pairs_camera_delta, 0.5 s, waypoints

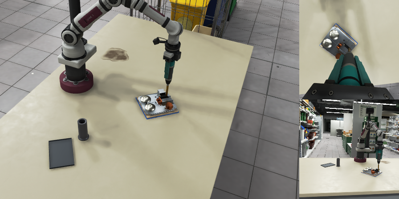R 91 -123 1553, -7 74 67, 55 -53 64, 33. Camera 1820, 7 -76 -64

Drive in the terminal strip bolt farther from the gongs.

position x=-1 y=+1 z=+0 rotation rx=+0.0 ry=-0.1 rz=+0.1 grip=-33
